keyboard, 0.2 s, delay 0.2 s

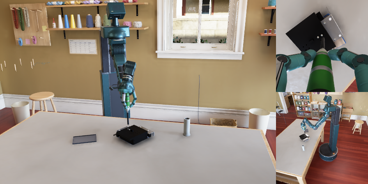R -81 568 1504, 0 100 0, 37 0 93, 24, tips 0 -20 153, 18 11 152, -17 10 152. Base. Camera 1548, -1 30 95, 100 3 0

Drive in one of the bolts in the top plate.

> f6 x15
